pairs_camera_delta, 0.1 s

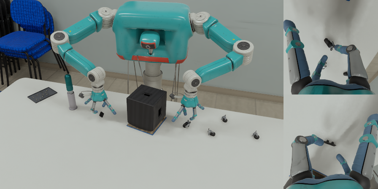R -225 82 1511, 0 84 54, 49 -48 73, 47, tips 0 -31 111, 96 0 109, 0 30 111, -96 0 109. L 235 108 1412, 1 84 55, -52 -46 72, 30, tips 0 22 123, 95 0 110, 0 -21 123, -95 0 110. Base. Camera 1693, -1 -84 -55

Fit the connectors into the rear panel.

R: position x=+5 y=-1 z=-2 rotation rx=-0.1 ry=-13.1 rz=-9.2 thumb thumb_x=+0 thumb_y=+0 thumb_z=+1 index index_x=+0 index_y=+0 index_z=+0 middle middle_x=+0 middle_y=+1 middle_z=+0 ring ring_x=+0 ring_y=+0 ring_z=+0 | L: position x=+0 y=+0 z=+0 grip=+1 thumb thumb_x=+0 thumb_y=-1 thumb_z=+0 index index_x=+2 index_y=+0 index_z=-2 middle middle_x=+0 middle_y=+0 middle_z=+0 ring ring_x=-2 ring_y=+0 ring_z=-2 | base forward=+0 left=+0 turn_left=+0.0
